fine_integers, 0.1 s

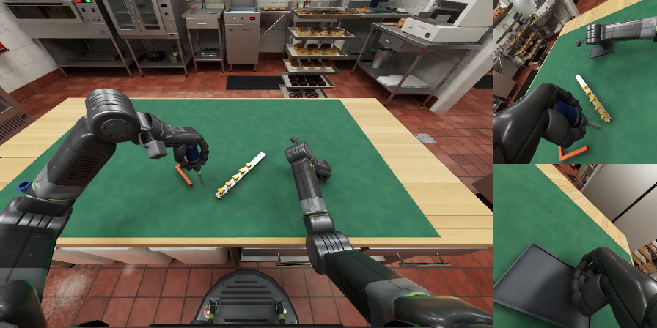R 533 -306 -2, 2 -12 -99, 11 -99 12, 0, tips 17 41 105, 20 54 107, 6 45 63, -10 42 56, -22 42 51. L 418 148 229, 0 -1 -100, -71 71 0, 25, tips 15 -24 124, 24 -64 126, 6 -64 125, -10 -43 56, -22 -42 51. Base. Head 0 46. Camera 105 2 588, 65 0 -76, 0 -100 0
53338,-30595,-241,30127,1706,153,0,1746,4079,10474,1961,5364,10684,641,4491,6258,-1028,4197,5626,-2176,4206,5097,41848,14820,22943,11995,-29012,71,2472,1490,-2439,12435,2446,-6376,12558,611,-6445,12481,-1014,-4259,5589,-2168,-4179,5077,0,0,0,0,7968

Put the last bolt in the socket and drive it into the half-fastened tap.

53324,-30616,-40,30137,1701,93,58,1847,4228,10422,1955,5114,10533,642,4442,6292,-1058,4218,5604,-2139,4205,5084,41894,14774,23027,11994,-29013,57,1009,1791,-5739,11235,2052,-4590,11860,573,-5005,11803,-1065,-4212,5634,-2119,-4148,5109,-1,6,-1,4,7974
